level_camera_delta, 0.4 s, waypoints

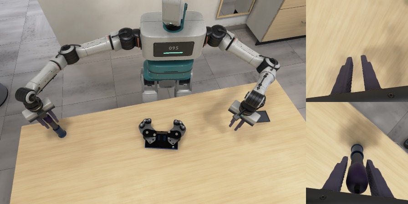R -553 966 493, 0 100 0, 74 0 67, 44. L 419 964 468, 0 100 0, -73 0 68, 20. Base. Camera 1114, -1 84 54, 100 1 0

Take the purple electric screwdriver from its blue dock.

R500499500500500500481 B500500500
